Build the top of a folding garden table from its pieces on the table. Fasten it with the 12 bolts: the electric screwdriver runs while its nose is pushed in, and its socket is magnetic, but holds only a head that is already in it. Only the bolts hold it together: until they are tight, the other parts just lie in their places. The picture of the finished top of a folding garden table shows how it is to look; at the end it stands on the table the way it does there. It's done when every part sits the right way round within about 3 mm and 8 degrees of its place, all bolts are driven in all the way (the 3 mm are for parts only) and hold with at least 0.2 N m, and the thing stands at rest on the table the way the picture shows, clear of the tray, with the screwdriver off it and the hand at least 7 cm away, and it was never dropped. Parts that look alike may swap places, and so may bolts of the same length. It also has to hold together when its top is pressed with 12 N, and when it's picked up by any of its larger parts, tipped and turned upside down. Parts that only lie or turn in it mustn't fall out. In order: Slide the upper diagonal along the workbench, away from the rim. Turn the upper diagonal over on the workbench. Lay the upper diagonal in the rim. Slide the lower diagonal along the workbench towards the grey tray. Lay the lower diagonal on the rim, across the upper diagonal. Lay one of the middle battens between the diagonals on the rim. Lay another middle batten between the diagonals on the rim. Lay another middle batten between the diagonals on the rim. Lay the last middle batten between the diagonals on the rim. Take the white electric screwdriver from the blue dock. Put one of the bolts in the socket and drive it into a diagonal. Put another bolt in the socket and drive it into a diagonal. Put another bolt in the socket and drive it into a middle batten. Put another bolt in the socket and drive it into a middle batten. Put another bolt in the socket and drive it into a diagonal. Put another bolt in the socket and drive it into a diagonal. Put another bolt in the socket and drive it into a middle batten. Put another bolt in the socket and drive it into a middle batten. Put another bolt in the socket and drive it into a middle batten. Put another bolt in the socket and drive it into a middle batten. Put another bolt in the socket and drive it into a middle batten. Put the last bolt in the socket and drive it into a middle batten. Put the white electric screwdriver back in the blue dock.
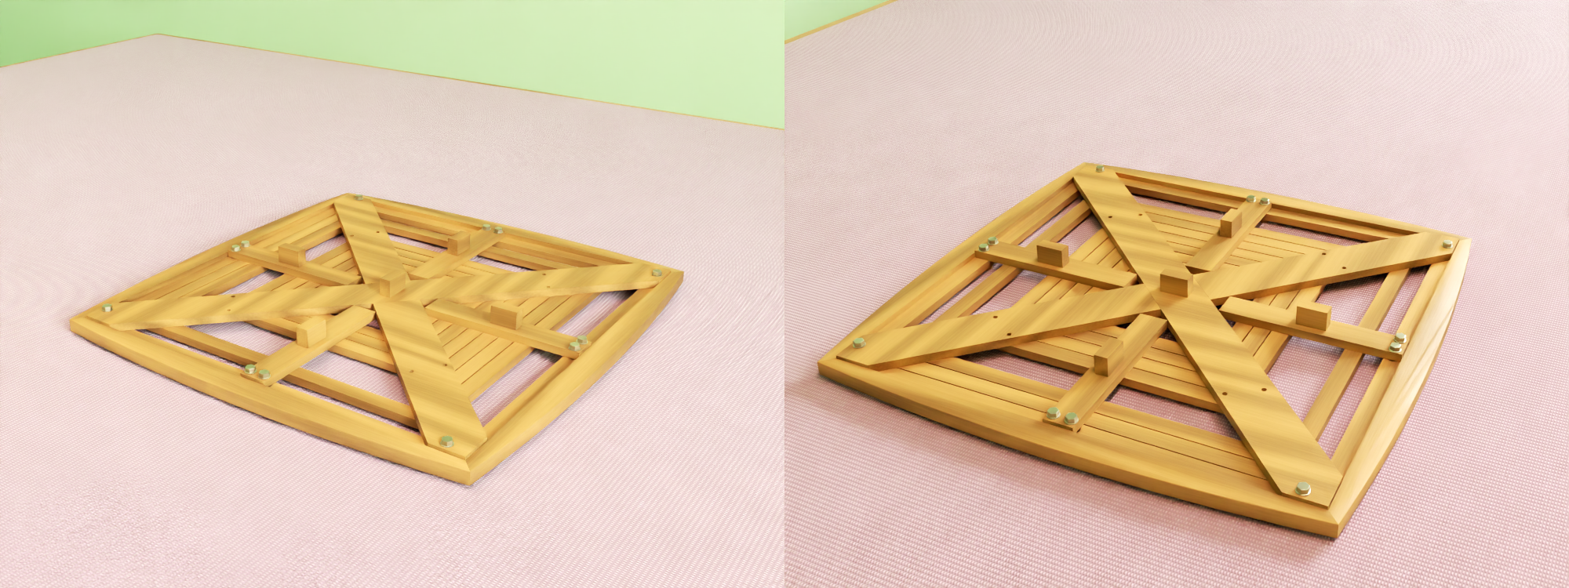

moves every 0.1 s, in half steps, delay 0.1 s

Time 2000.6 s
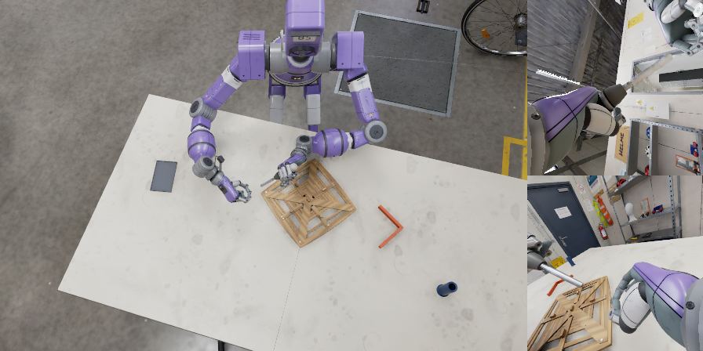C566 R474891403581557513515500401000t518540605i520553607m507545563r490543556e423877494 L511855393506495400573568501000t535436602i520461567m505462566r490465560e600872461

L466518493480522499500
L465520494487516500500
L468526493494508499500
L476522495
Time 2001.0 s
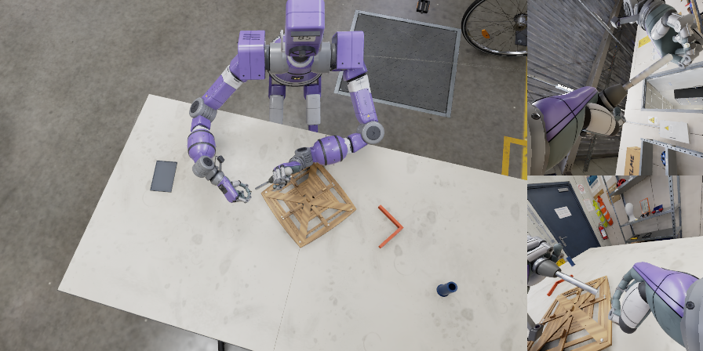C566 R474891403581557513515500401000t518540605i520553607m507545563r490543556e423877494 L504859392494484401573567485000t535436602i520461567m505462566r490465560e597872460

R500500500 L486512498
hold
hold
Rt501503498
Lm501492494
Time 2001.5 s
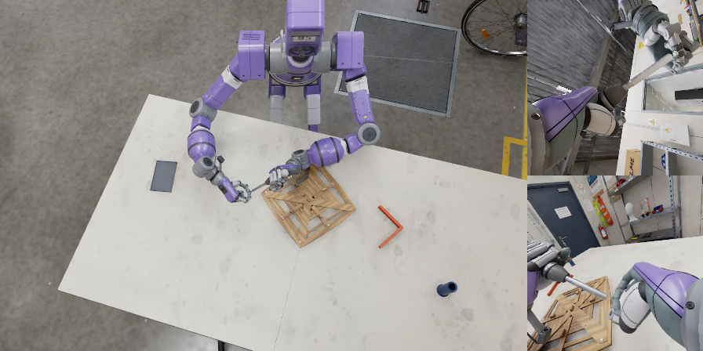C566 R474891403581557513515500401000t518540605i520553607m507545563r490543556e423877494 L501861392494483402573567484000t535436602i520461567m505462566r490465560e594873460

hold
Lr499493493
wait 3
Lm500492494
hold
hold
Li500492490m499492493
Lr499492494
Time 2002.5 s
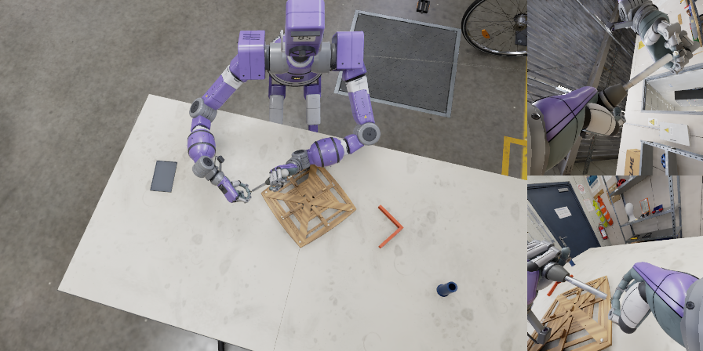C566 R474891403581557513515500401000t518540605i520553607m507545563r490543556e423877494 L501861392494483402573567484000t535436602i520461567m506462566r490465560e594873459

hold
Lm500492494
Li501492491
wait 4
Rt500503499
Lr500492494
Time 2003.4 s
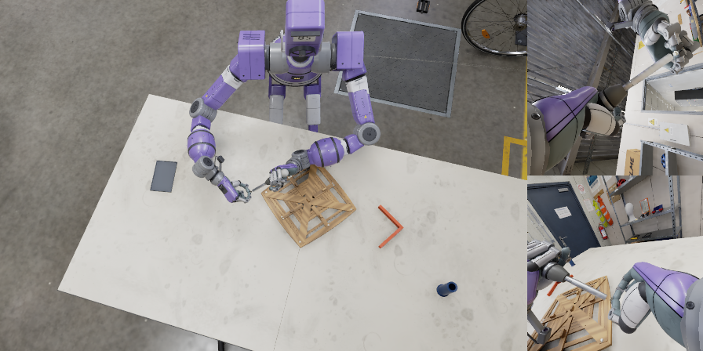C566 R474891403581557513515500401000t518540605i520553607m507545563r490543556e423877494 L501861392494484402573567484000t535436602i520462566m505462566r490465560e594873459

hold
hold
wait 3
R504496502
R508494502t500502499
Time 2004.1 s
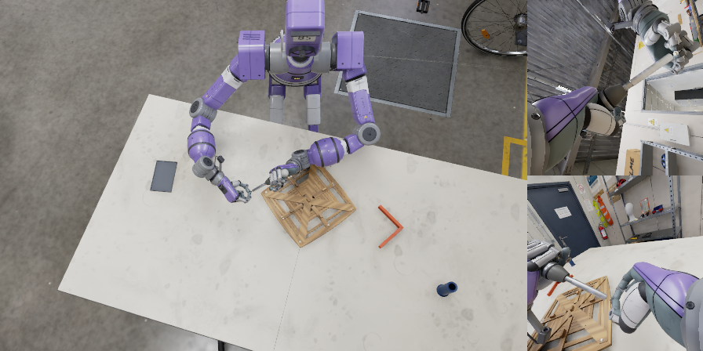C566 R474891403581557513515500401000t518540605i520553607m507545563r490543556e423877494 L501861392494484402573567484000t535436602i520462566m505462566r491465560e594873459

R508494502m500500501r500500501
R506494501r500499501
R504496500 Lm501492494
Rm500500501
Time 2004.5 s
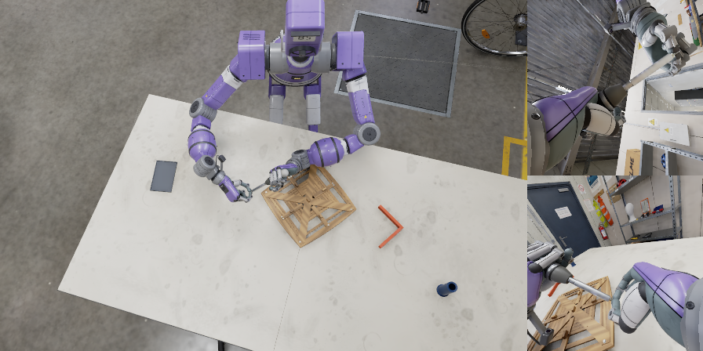C566 R476890403581557513515500401000t518540605i520553607m507545564r490543557e423877493 L501861392494483402573567484000t535436602i520462566m505462566r491465560e594873459

Rr500500501
R502500501
R503500504 Lm500492494
hold
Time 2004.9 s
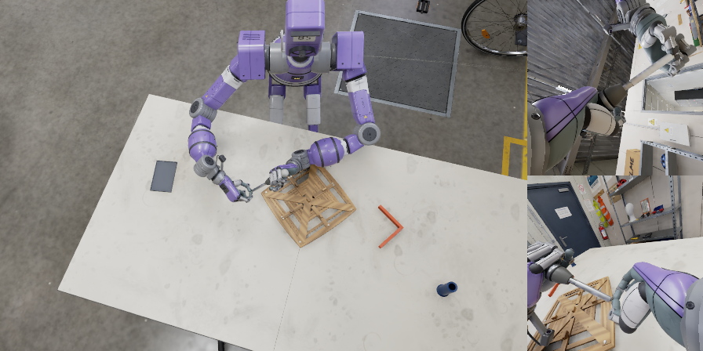C566 R476890403581557513515500401000t518540605i520553607m507545564r490542558e423877493 L501861392494484402573567484000t535436602i520462566m506462566r491465560e594873459

Rt501502499i500498499
R499498502m500500501 Li501492492r499492494
hold
R500496500
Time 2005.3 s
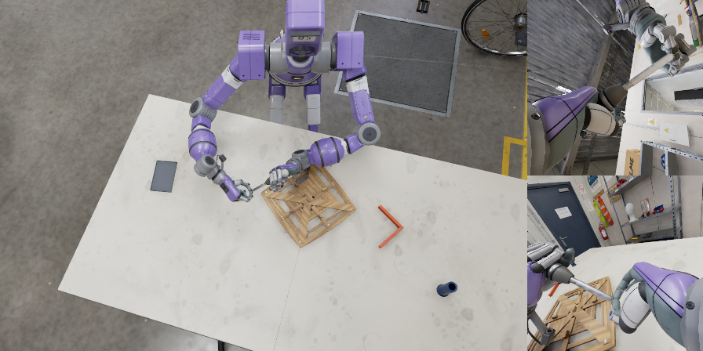C566 R476890404581557513515500401000t518540606i519553607m507545565r490543558e423877494 L501861392494484402573567484000t535436602i520461567m506462566r491465560e594873459

Lm499492494
R499498497 Li501492491
R501500498
Ri500497498
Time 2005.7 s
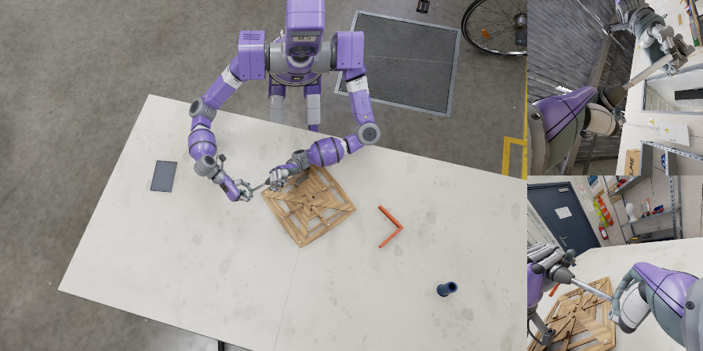C566 R476889404581557513515500401000t519540606i519553607m507545565r490543558e423877494 L501861392494484402573567484000t535436602i520461567m505462567r490465560e594873459

R502500501
Lm500493493
R499502502
R496504500
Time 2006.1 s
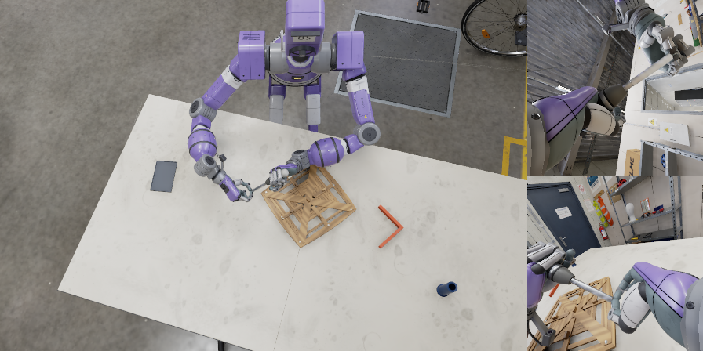C566 R476889404581557513515500401000t519540606i519553607m507545565r490543558e423877494 L501861392494484402573567484000t535436602i520461567m505462566r490465560e594873459

R492508498
R490510498
R492510498
R494506499 Lr499493493
